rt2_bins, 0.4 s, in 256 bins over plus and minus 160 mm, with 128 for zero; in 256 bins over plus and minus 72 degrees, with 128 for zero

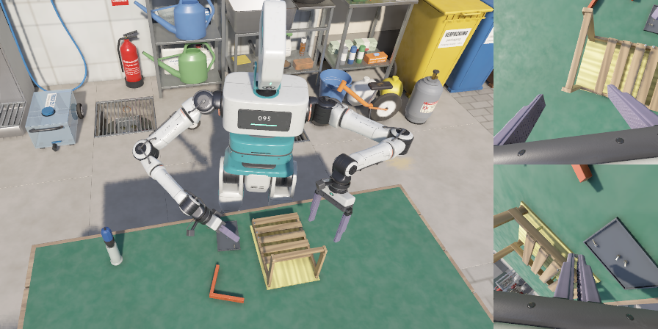R 415 -86 71, 1 68 -73, -68 -53 -51, 6. L 489 234 280, 29 -12 -95, -77 -62 -16, 116. Base. Camera 1306 -53 1395, -71 0 -71, -5 100 4

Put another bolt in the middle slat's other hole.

0 130 146 136 116 93 178 255 128 128 128 128 128 128 24 128 128 128
